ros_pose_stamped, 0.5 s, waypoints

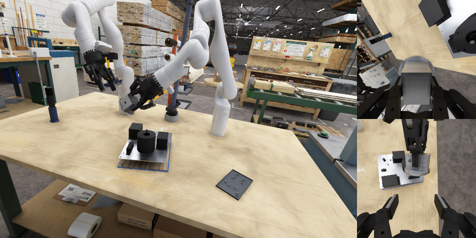R 491 -143 305, 12 53 -84, 98 6 18, 73. L 497 -25 265, 16 -72 -67, 35 68 -65, 44. Camera 1110 328 501, -89 -22 -39, -28 95 10
right_pose: {position: {x: 0.4911, y: -0.1426, z: 0.3050}, orientation: {x: -0.637, y: -0.716, z: -0.249, w: 0.137}}
right_gripper: {position: 0.0732}
left_pose: {position: {x: 0.4968, y: -0.0251, z: 0.2647}, orientation: {x: 0.133, y: 0.904, z: -0.379, w: 0.145}}
left_gripper: {position: 0.0436}

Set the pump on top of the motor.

right_pose: {position: {x: 0.4966, y: -0.2191, z: 0.3027}, orientation: {x: -0.661, y: -0.743, z: -0.089, w: 0.048}}
left_pose: {position: {x: 0.4942, y: -0.0175, z: 0.2622}, orientation: {x: 0.301, y: 0.885, z: -0.303, w: 0.185}}
left_gripper: {position: 0.0337}
